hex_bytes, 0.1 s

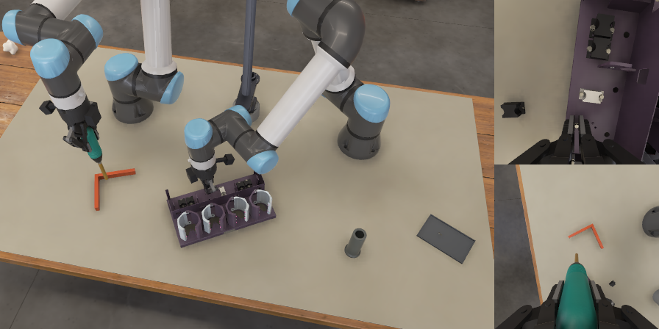R -409 916 745, 2 100 0, 27 0 96, 36. L -120 1207 786, 3 100 2, 46 0 -89, 5. Camera 2011, 0 81 59, 100 0 0

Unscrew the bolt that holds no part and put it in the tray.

800800800800800800B11800800800800800800ED2
